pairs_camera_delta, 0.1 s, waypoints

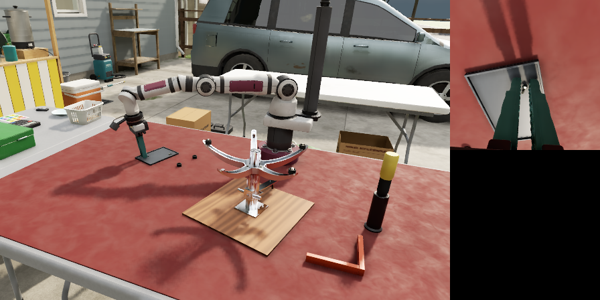R -324 16 1282, 11 87 48, -55 -35 76, 10. Camera 557, 3 -92 -40

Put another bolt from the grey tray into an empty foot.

position x=-1 y=+2 z=+1 rotation rx=+0.0 ry=-0.1 rz=+0.1
